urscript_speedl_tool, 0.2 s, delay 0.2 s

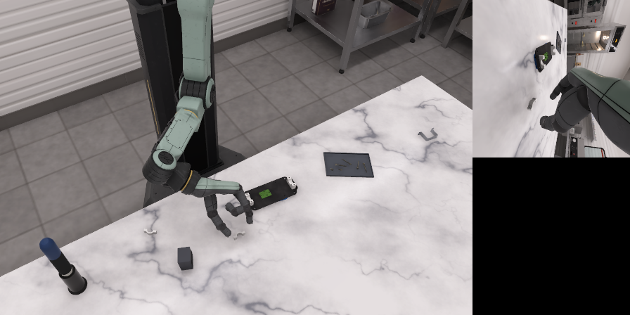R 7 937 557, 42 65 -63, 85 -4 53, 30, tips 20 22 149, 19 90 150, 8 52 89, -13 49 79. Camera 996, 0 76 65, 100 0 0

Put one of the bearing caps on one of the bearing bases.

speedl(in_tool([0.016, 0.005, 0.014, -0.04, -0.02, -0.03]), a=5)
rq_move(187)
set_thumb([0.000, 0.000, 0.000])
set_index([0.000, 0.000, 0.000])
set_middle([0.000, 0.000, 0.000])
set_ring([0.000, 0.000, 0.000])
